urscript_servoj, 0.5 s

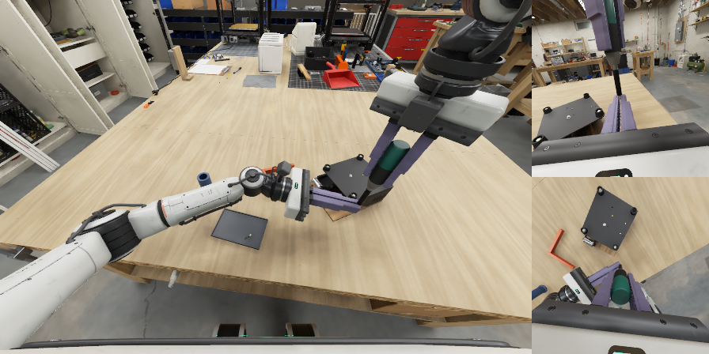R joints 110 53 -86 114 -70 103 112, 386 -226 247, 0 0 -100, -75 -67 0, 30. L joints 52 14 -74 84 -53 37 -77, 389 -217 129, -18 -97 -15, -98 18 0, 4. Torso joints 297. Base. Head 0 48. Camera 149 0 504, 67 0 -74, 0 -100 0
servoj([1.9221, 0.9280, -1.5061, 1.9917, -1.2288, 1.7953, 1.9489]) # right
rq_move(195) # right
servoj([0.9000, 0.2457, -1.2875, 1.4740, -0.9241, 0.6396, -1.3426]) # left
rq_move(247) # left
set_torso([0.297])
set_base([0.000, 0.000, 0.0000])
set_head([-0.0017, 0.8385])

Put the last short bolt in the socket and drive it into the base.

servoj([1.9307, 0.9234, -1.4984, 1.9812, -1.2173, 1.8052, 1.9493]) # right
rq_move(255) # right
servoj([0.8957, 0.2450, -1.2814, 1.4767, -0.9190, 0.6388, -1.3482]) # left
rq_move(255) # left
set_base([0.000, 0.000, 0.0003])
